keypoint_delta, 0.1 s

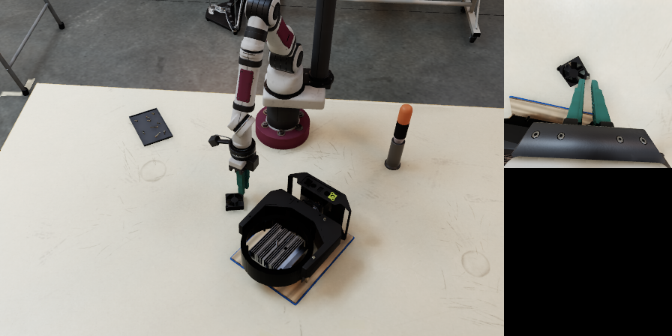R -29 1222 1061, 1 100 0, 48 0 88, 12. Camera 1267, 0 73 68, 100 0 0

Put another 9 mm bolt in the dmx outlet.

R496510502500500500500500500
